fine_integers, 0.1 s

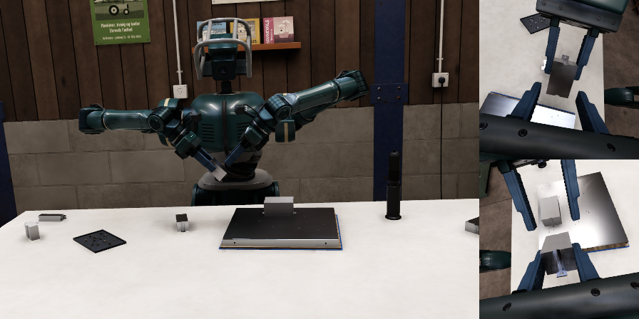R 429 -11 948, 0 70 -71, 100 0 0, 40. L 430 44 966, 0 -71 -71, -100 -1 0, 54. Base. Camera 1863 202 1279, -97 -9 -21, -8 100 -5
42923,-1080,94780,-17625,-17626,-7279,4020,43040,4378,96628,17653,-17560,7321,5435,0,0,0

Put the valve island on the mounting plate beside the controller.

42912,-1091,94841,-17614,-17618,-7292,2713,43036,4042,96328,17652,-17561,7322,5435,-2,5,0
